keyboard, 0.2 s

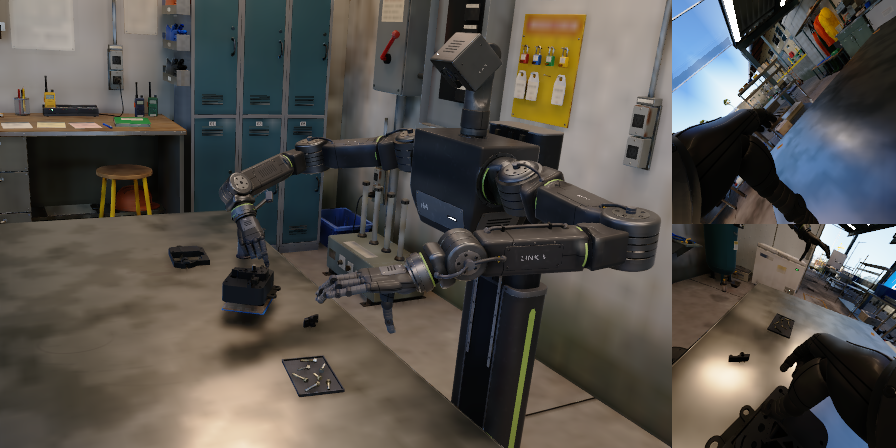R -141 560 1549, 35 94 3, 20 -5 -98, 30, tips 13 6 105, 12 61 106, 5 36 62, -8 34 55, -18 33 50. L 58 441 980, -42 90 -3, 90 43 6, 81, tips 12 28 93, 18 -106 93, 3 -106 95, -10 -106 92, -25 -102 73. Base. Camera 699, 2 28 96, 100 -6 0

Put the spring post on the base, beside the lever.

R> d24 f6 s13 k1 q7 j4 x10 thumb 0 8 0
